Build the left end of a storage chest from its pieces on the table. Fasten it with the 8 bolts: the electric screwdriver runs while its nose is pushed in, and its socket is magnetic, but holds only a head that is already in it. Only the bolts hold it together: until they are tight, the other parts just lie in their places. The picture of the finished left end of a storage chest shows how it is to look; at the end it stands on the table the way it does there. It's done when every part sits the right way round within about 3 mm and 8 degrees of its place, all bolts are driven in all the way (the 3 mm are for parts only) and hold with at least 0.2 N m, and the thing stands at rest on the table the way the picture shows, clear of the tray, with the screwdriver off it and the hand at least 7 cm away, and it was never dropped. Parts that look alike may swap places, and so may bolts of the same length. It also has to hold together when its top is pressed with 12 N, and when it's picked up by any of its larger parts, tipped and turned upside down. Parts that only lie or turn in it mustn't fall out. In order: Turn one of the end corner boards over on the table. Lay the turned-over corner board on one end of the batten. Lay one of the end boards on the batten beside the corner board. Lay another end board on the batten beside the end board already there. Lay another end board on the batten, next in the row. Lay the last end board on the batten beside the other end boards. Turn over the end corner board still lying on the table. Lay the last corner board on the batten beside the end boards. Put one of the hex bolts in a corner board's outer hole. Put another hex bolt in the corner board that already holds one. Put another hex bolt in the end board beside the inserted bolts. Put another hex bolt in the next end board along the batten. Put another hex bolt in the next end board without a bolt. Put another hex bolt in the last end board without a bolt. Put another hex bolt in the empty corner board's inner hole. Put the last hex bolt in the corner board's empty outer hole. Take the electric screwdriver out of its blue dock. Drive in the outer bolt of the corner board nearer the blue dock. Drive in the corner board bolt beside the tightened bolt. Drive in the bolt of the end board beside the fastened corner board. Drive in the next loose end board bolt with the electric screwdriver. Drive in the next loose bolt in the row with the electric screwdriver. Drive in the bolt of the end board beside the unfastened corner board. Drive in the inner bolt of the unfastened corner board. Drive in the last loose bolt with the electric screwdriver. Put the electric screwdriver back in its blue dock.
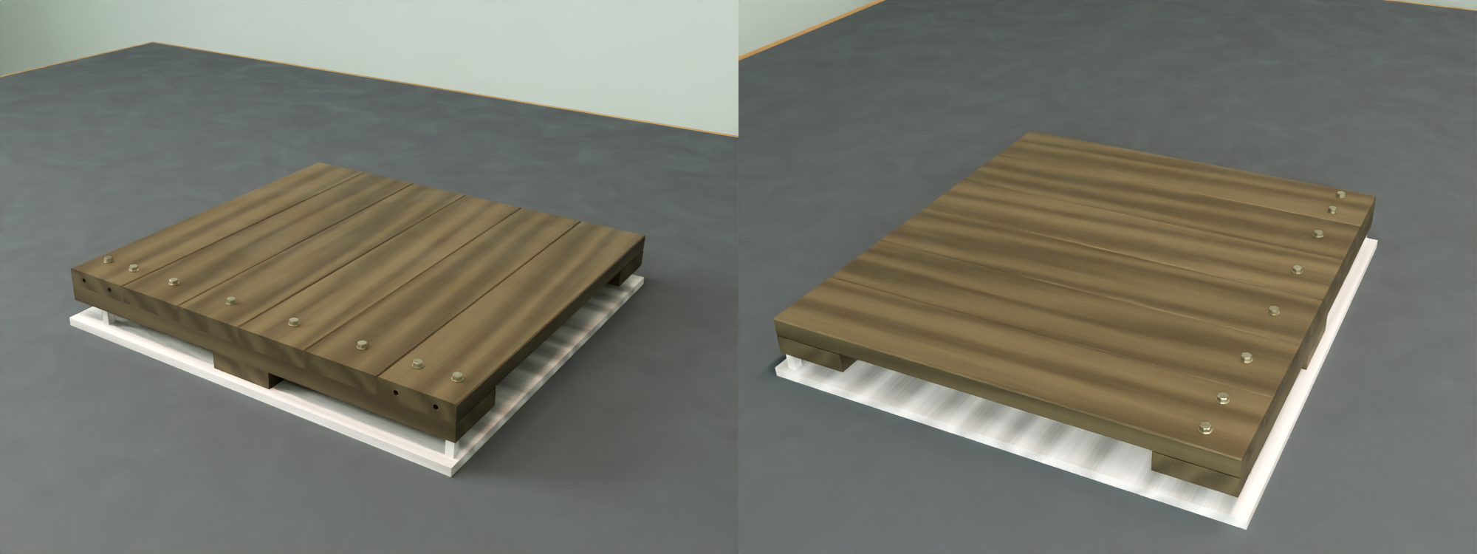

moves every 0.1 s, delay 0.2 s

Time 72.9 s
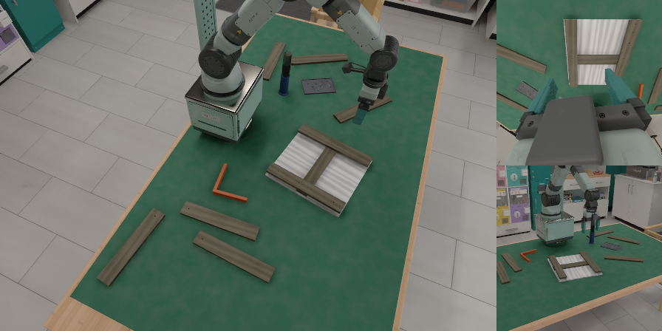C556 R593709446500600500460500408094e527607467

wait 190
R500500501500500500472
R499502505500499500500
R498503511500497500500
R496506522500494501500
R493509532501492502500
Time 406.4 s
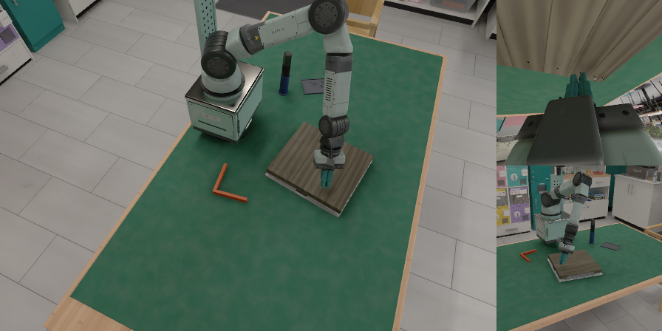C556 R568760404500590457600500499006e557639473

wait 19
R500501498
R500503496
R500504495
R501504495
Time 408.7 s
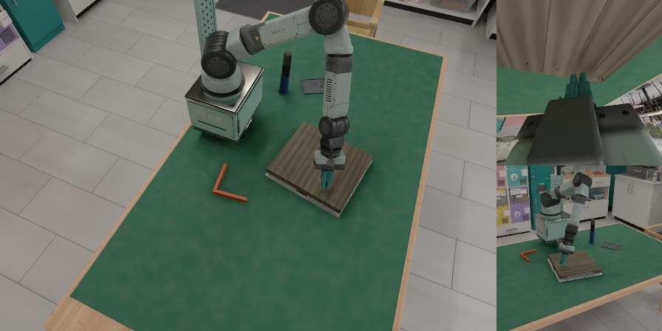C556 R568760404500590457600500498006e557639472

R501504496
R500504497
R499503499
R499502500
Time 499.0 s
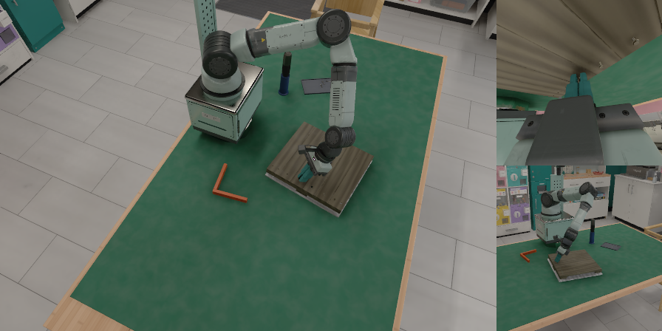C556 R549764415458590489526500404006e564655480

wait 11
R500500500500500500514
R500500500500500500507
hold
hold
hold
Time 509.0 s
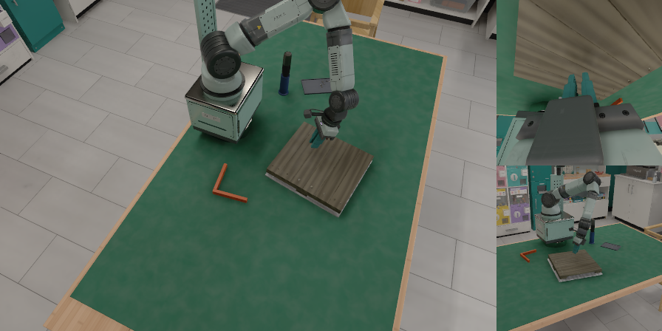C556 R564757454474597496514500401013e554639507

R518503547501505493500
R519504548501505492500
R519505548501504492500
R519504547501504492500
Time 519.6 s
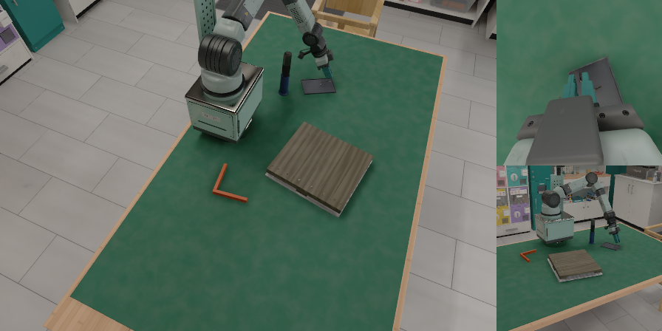C556 R593767557546588494488500401013e516650561

R501502501500500496500
R500505499499500493500e526490479
R500505499498501489500e532492475
R501504501498501485500e525501483
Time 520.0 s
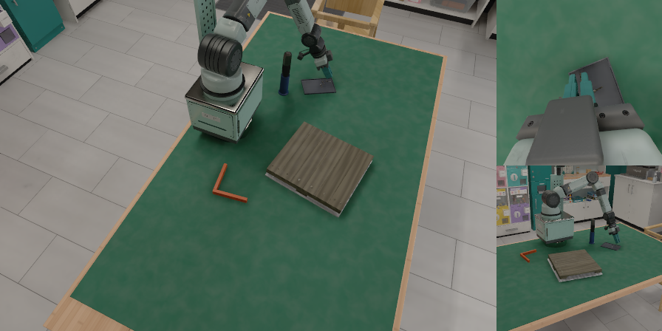C556 R593768557551586494488500401010e523647556

R501506502498500483500e513513496
R501506501498500485500e509517501
R500506500498500487500e511517498
R500505500499500490500e513514496
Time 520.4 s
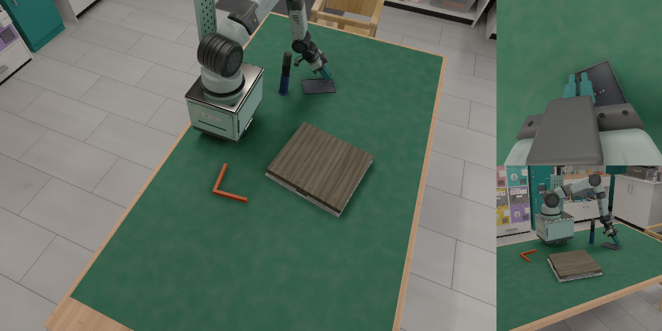C556 R594771557569572490487500401010e531651552

R500505500500500494500e510511496
R501505500500500497500
R501505500
R500504500e505505497
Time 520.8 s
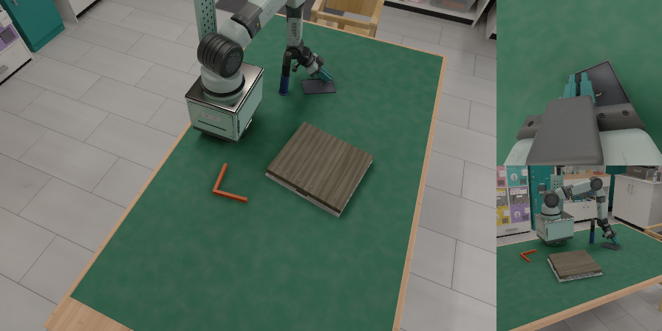C556 R594773557576565490486500401010e535655551

Re508502494
R500501500e508501494
Re507501494
hold
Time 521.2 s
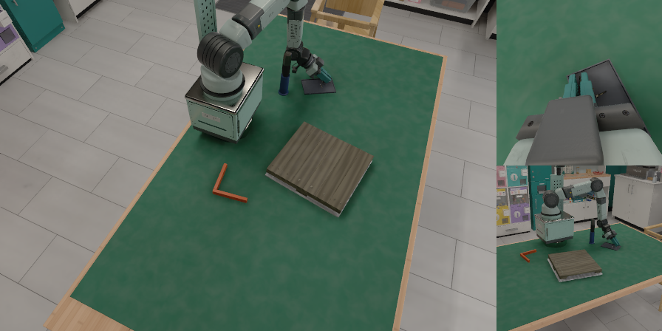C556 R594774557576565490486500401010e537656549

hold
R500500500500500500490
hold
hold
hold
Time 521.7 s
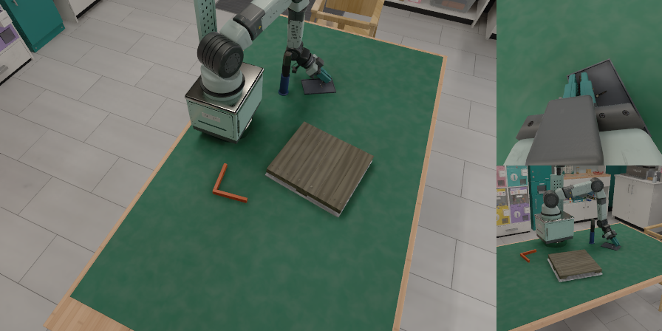C556 R594774557576565490486500401007e538657548

hold
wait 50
R500498500e502499497
R500493500e506494491
R500484498500501501500e508485485
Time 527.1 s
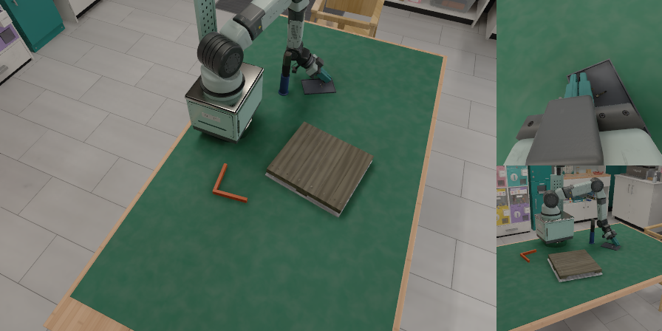C556 R594774557576565490486500401006e538656548

R500474492500502505500
R500470483501505511500
R500476468502509519500
R498486457504511526500
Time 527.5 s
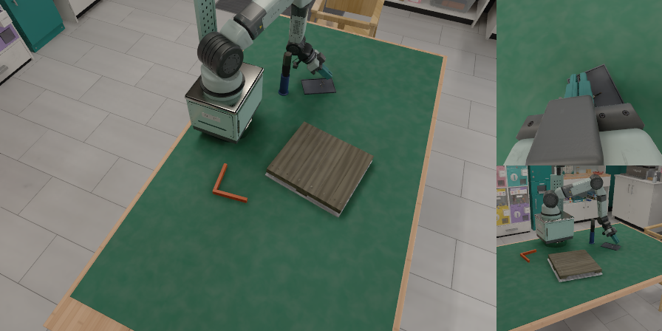C556 R594764554570570487483499401006e540645539

R494491450505510528500e509467453
R491492450506507526500
R488493451506503521500
R486495450505500518500
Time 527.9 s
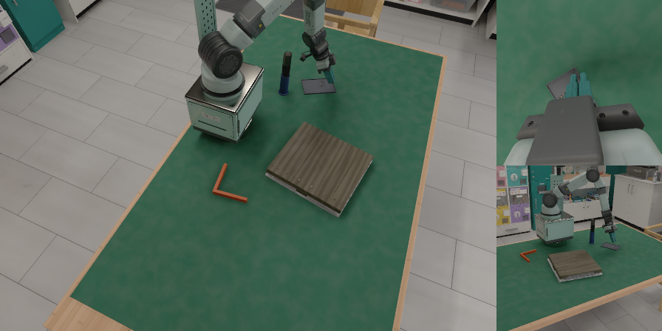C556 R591758532535593486470497405006e544631520

R483496451504497516500
R481497453504496514500
R479498453504495512500
R479497453503494511500
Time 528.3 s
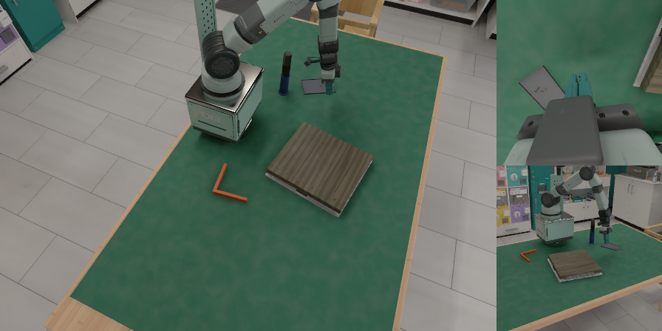C556 R585757514517598492474497403006e549626494

R478496452502494511500
R478496452502493511500e491501438
R478496452502492510500
R479497453502492510500
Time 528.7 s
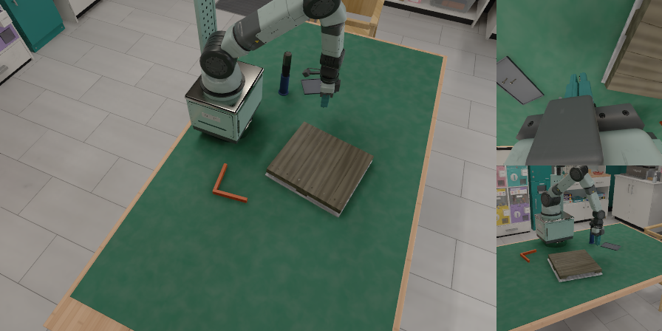C556 R576755494502600497484497401006e547625468

R478498453501493510500
R478498453501493509500e483505457
R478499451501492509500
R479500453500492509500
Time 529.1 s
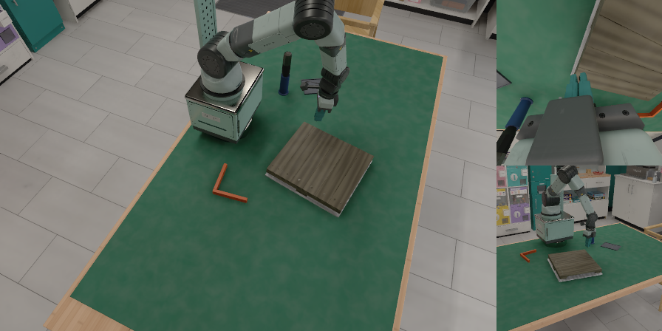C556 R566754474488599499495498400006e539626448

R477500452500492509500
R476500451499492510500e482506472
R476501451499493509500
R476503451499493509500
